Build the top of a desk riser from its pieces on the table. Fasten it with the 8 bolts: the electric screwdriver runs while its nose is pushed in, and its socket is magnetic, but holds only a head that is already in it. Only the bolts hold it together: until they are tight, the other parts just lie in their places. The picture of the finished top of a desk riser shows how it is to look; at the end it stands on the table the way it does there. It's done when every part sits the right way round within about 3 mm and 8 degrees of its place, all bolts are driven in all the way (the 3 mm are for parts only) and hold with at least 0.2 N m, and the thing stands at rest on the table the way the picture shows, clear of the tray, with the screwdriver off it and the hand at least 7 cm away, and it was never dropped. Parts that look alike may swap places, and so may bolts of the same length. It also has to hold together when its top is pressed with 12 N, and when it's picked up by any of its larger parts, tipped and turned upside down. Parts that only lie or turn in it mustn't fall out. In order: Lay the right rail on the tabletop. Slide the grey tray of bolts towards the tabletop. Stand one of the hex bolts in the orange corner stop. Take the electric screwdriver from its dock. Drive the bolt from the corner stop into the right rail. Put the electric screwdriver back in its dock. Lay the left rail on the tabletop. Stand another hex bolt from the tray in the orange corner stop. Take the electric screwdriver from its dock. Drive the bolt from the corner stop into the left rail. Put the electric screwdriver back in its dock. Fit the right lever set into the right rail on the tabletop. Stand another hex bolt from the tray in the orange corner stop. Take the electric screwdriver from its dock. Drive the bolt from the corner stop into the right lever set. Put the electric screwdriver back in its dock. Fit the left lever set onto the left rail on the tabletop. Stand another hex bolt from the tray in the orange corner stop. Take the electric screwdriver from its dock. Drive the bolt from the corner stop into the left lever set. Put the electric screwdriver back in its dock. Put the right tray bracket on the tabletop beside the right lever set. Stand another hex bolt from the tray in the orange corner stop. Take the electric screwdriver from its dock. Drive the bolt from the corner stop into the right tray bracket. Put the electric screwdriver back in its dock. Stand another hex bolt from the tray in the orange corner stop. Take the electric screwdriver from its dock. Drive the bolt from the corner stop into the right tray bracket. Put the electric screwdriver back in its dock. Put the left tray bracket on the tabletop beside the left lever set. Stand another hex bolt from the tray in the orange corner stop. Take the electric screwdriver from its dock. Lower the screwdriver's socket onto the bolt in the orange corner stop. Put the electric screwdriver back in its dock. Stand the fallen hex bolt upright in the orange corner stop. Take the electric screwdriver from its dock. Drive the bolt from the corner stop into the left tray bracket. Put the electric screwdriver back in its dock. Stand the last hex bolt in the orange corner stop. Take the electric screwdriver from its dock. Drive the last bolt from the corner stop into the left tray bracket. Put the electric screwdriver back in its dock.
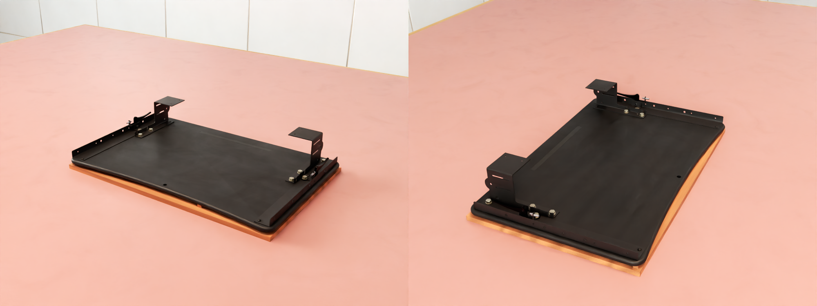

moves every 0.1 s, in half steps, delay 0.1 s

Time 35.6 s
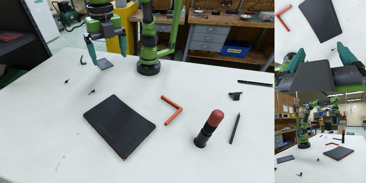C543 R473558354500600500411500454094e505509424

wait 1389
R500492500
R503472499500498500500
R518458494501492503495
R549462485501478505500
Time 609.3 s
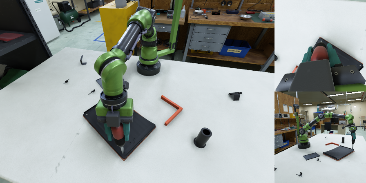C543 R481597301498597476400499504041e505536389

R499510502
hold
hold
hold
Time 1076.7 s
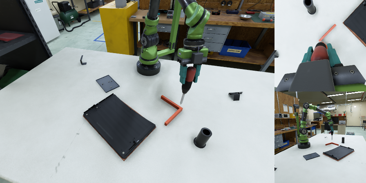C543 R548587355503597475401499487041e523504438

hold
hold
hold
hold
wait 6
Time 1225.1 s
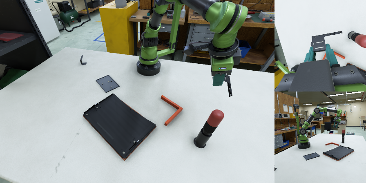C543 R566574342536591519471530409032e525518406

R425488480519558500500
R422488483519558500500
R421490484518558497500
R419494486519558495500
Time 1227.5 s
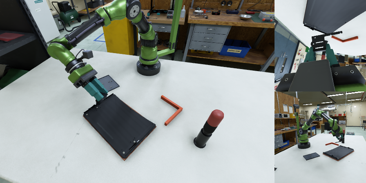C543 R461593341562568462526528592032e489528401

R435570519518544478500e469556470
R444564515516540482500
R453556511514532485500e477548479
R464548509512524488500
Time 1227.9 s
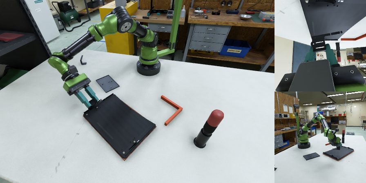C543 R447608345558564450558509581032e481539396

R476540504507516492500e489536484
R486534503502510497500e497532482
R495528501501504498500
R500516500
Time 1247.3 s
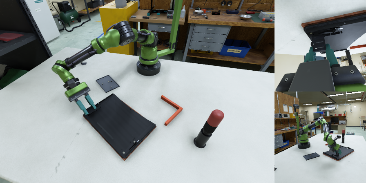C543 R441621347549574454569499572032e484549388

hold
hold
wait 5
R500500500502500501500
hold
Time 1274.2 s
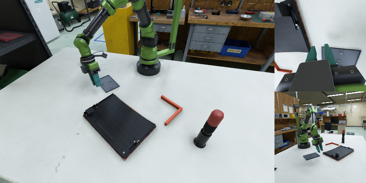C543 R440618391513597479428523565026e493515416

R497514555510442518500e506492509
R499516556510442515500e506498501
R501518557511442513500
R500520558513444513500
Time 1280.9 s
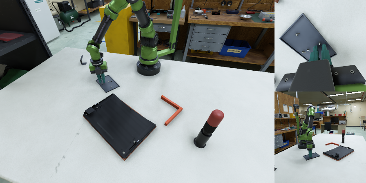C543 R440632414500600500401500485011e491516416

R500510500
hold
R500502500
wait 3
Re492496514
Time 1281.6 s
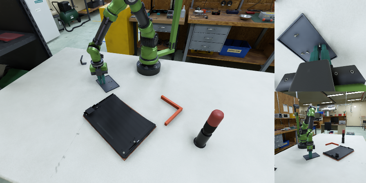C543 R440634414500600500401500485011e490517415

hold
hold
R500500500500498500497
hold
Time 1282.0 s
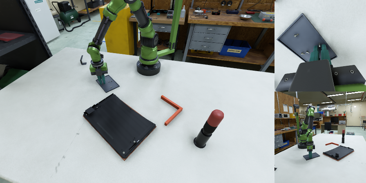C543 R440634414500600500401500485011e489516417

hold
R500500500500500500508
hold
R500500500500502500497
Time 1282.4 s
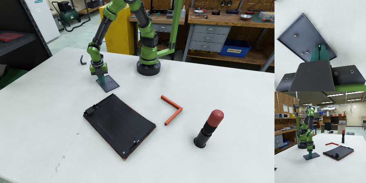C543 R440634414500600500401500484007e489516417

hold
R498492499500500500497
R500480500
R500506500
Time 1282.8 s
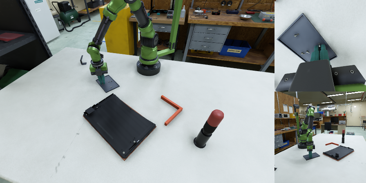C543 R440633414500600500401500484006e490516417

hold
hold
R500500500
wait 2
R500498500
R500488500
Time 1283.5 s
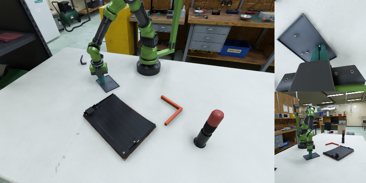C543 R440634414500600500401500484006e489516417

R500480500
R500486500
hold
hold
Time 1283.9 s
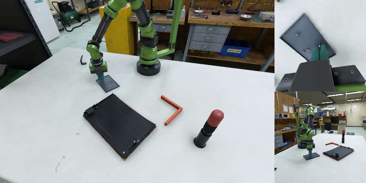C543 R440631414500600500401500484006e491515418

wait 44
R502498501
R510486495498504496500
R522472483495512492500e525488506
R542468462490522485500
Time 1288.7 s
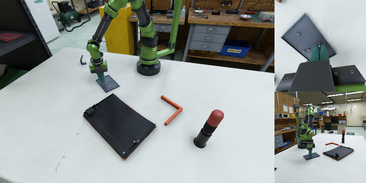C543 R441630414501600500401501485006e492514419

R565470443485532475500
R579472436485538470500
R584472432488540467500
R586474431491540464500
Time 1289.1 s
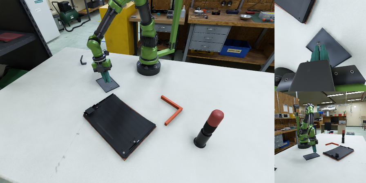C543 R454623403516598489402517507006e498511422

R586478431495538462500
R587482434503536457500
R590486437509534454500
R593490439516530454500
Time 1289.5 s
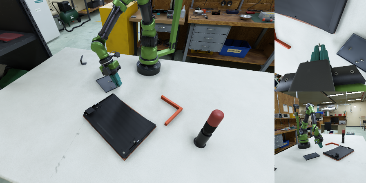C543 R473618388539590478417544534006e501511421

R594492442523526455500
R593492447530524455500
R591494450534522455500
R589498454539518458500
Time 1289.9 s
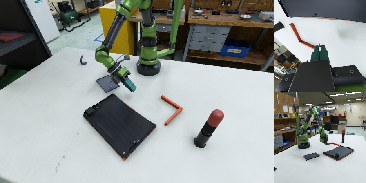C543 R494616375563576482445560558006e503515413

R590502456547514461500
R591504457551510466500
R593506458552506468500
R589506461554504469500
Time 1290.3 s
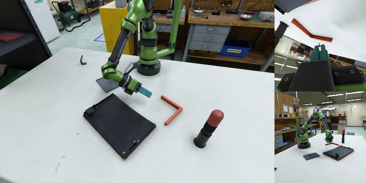C543 R514616365581558498469547583006e505523400

R583506464554504472500
R578506468551502477500
R569508472545500480500
R548512478533500485500
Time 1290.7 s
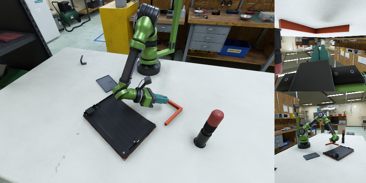C543 R533617357592537516477514596006e509536388

R527518486519502493500
R512512496508502498500
R503504499501500498500
hold
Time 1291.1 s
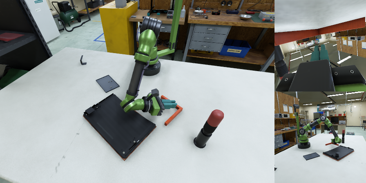C543 R541620354594527522478499598006e511543383

hold
hold
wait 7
R514506504
R531512507
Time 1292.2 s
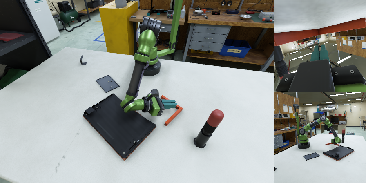C543 R540620354594527522478499598006e510544383

R537516508
R533516508
R522518506
R510520503499502502500
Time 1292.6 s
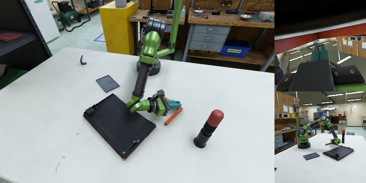C543 R548623356594527522478499598006e515544383

R502516501
R500510500500500500500
hold
hold
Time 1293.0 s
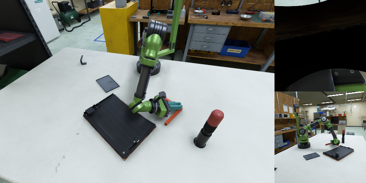C543 R549626356594527521479500598006e516546382

hold
hold
Re486498501
hold
hold
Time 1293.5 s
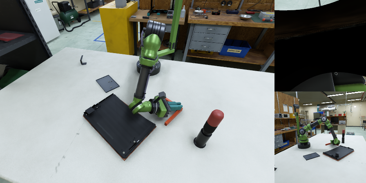C543 R549626356594526521478500598006e514546382

R500500500
hold
R503498499
R504498500
R505500499
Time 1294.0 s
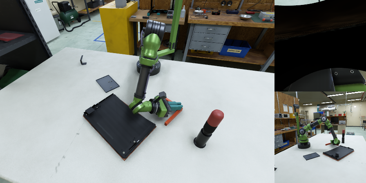C543 R549626356594527521478500598006e514546382

hold
R503500499
R503500499
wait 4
Re482498503
R503500499500500500508
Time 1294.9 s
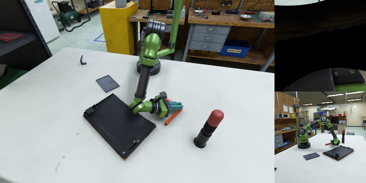C543 R550626356594527521478499598006e514545382

hold
hold
hold
hold
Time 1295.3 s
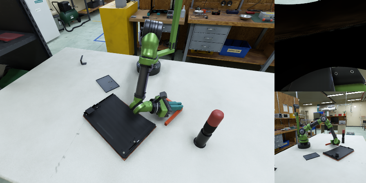C543 R550626356594527521478499598012e512545382

hold
R500498500
R498490499
R490484497500500500504
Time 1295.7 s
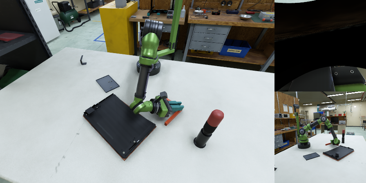C543 R550626356594527521478499598014e512545382

R477482495
R466484494500500500503
R463484492
R466486491
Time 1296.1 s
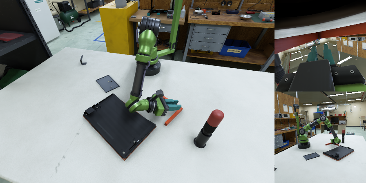C543 R544622355594527521478500598021e510543384

R475490494
R483494497
hold
R498500499500500500505
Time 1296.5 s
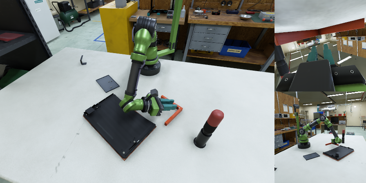C543 R539620354594527521478500598021e506543384

R500500500
hold
hold
R500500500500500500497
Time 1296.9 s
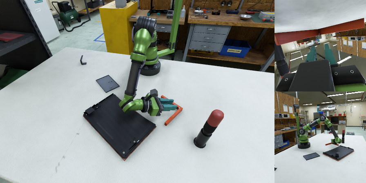C543 R539620354594527521478499598026e506543384

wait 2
R500500500500500500496
hold
Re475496506
hold
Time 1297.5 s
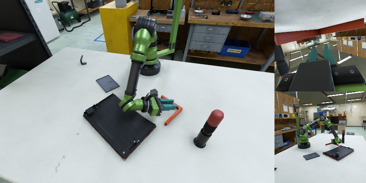C543 R539620354594527521478499598022e506543384

hold
hold
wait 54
R500500500500500500506
R502484497496498502500
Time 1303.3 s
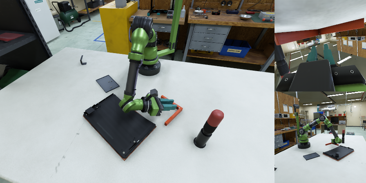C543 R539620354594527521478499598022e503542385

R503464490491498506507
R508440479482494515500
R514422469472490523506
R516416463466490529500
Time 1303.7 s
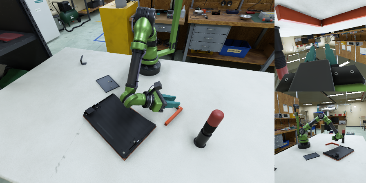C543 R541610350591537521475508596035e506536389

R516416463463488529509
R517416461462486531500
R520418459460484534509
R523424455459480536500
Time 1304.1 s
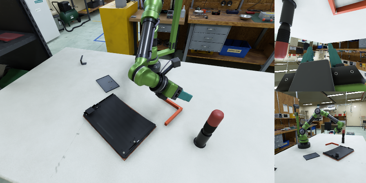C543 R545592342577562515461527588051e514522400

R523434451460476539508
R526444450461474542500
R527452451462472543509
R526466453465472542500
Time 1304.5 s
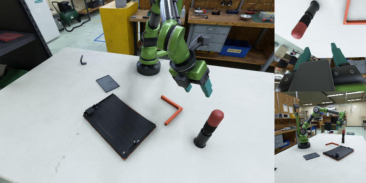C543 R550578331552585505436535568068e522518406

R525478452467470543500
R525490452470468545500
R525502452472468546500
R522512452475468545500
